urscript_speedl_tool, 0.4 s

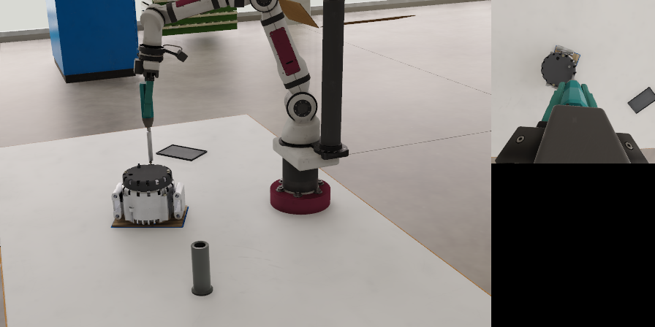R -276 513 1724, -15 99 -4, -21 0 98, 31. Camera 1561, -1 36 93, 100 2 0

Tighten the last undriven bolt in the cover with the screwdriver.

speedl(in_tool([-0.002, 0.001, 0.012, 0.00, 0.00, 0.00]), a=5)
rq_move(255)
